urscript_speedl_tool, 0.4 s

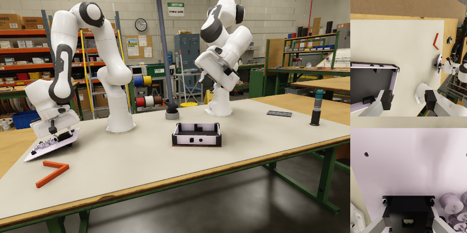R -582 345 916, 25 96 10, -90 27 -33, 41. L 130 114 820, -63 73 -26, -73 -67 -11, 46. Camera 1172, -2 29 96, 100 5 0

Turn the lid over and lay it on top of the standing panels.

speedl(in_tool([0.000, 0.000, 0.000, 0.00, 0.00, 0.00]), a=5) # right
rq_move(251) # right
speedl(in_tool([-0.002, 0.100, -0.014, -0.25, 0.05, -0.64]), a=5) # left
rq_move(108) # left
